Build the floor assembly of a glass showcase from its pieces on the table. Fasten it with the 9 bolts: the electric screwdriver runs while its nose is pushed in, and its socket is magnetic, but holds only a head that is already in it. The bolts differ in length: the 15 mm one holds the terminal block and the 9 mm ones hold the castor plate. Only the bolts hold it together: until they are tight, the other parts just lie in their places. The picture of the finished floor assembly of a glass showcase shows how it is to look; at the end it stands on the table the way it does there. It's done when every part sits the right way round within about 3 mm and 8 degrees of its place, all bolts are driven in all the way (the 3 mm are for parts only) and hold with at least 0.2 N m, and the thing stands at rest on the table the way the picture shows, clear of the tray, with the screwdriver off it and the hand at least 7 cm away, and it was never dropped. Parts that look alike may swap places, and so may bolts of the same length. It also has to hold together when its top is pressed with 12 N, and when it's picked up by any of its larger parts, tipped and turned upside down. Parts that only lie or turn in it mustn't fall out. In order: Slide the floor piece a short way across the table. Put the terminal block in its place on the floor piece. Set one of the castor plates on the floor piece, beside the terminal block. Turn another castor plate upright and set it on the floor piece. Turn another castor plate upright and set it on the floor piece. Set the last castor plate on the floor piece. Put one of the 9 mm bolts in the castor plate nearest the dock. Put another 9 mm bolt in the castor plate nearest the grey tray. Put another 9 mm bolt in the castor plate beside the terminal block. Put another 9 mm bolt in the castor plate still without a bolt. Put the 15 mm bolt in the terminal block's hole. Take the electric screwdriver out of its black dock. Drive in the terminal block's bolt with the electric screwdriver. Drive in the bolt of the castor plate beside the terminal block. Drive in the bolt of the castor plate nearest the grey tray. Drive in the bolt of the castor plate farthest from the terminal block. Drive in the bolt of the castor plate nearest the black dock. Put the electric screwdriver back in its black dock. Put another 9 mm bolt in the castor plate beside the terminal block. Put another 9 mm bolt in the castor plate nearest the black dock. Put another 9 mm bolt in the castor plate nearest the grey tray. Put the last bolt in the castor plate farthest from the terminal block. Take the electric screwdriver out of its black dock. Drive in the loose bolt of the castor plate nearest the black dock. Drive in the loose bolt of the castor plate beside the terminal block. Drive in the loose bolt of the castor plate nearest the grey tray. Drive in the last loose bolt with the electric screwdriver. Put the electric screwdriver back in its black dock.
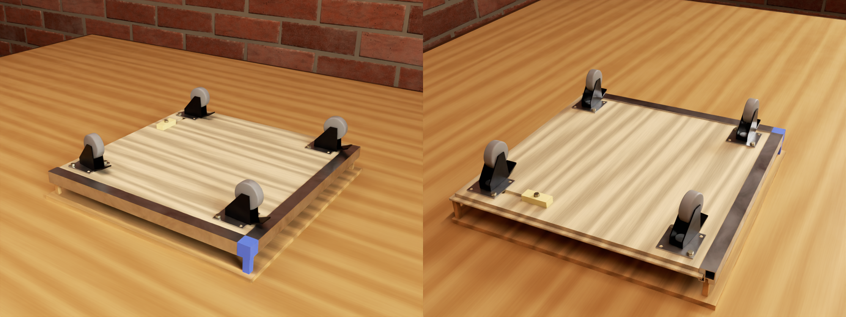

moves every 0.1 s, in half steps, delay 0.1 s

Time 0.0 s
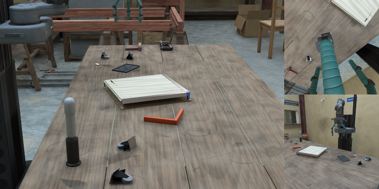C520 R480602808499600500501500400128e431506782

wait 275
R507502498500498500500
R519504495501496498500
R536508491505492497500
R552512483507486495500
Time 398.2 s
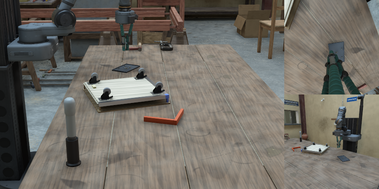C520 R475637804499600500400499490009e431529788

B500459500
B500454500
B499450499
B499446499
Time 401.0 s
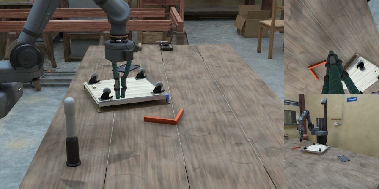C520 R479637616499600500400499492009e435529598

B500469500
B500473500
B500479500
B500484500
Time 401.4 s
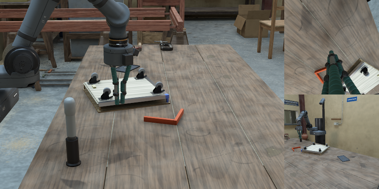C520 R479637600499600500400499492009e435529584

B500489500
hold
hold
hold
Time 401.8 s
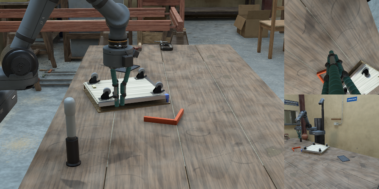C520 R479637596499600500400499492009e435529579

hold
hold
hold
hold
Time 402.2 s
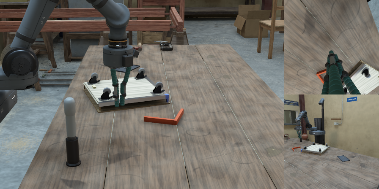C520 R479637596499600500400499492009e435529579

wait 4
R500500503500498500500
R502500507503492500500
R504500514506484499500
R509498520508474499500
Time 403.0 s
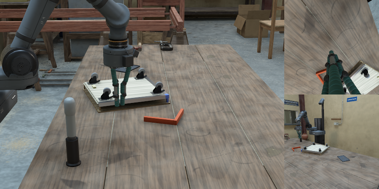C520 R479637597499600501401499489009e435529579

R513498531513464497500
R516498541515454494500
R518498548518446491500
R518498551519440490500
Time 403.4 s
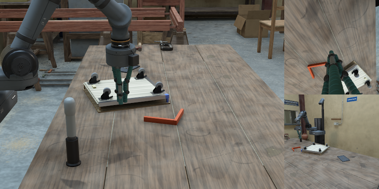C520 R482637602499600508405502468009e437530579

R522498552520438488500
R522498552520440485500
R521498553520440482500
R517496555519440480500
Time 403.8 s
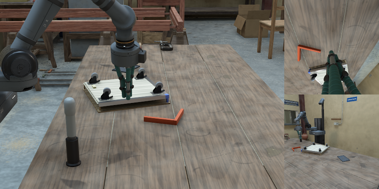C520 R487637615501597523434518427009e440532578

R517496555519440480500
R519496556519442477500
R521496556519444474500
R523498555518444471500
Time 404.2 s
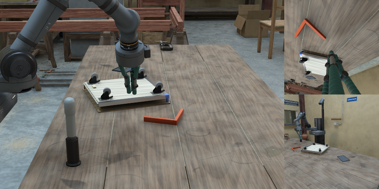C520 R491636628503593537477537410009e444535578

R521498553520444470500
R521500553519446467500
R521500553519446464500
R521498553519448464500
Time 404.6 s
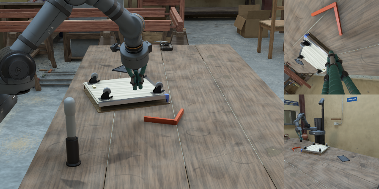C520 R495636640504586551525549416009e448540579

R523496555518450463500
R521496556517452460500
R521496556517452457500
R523496555518454455500
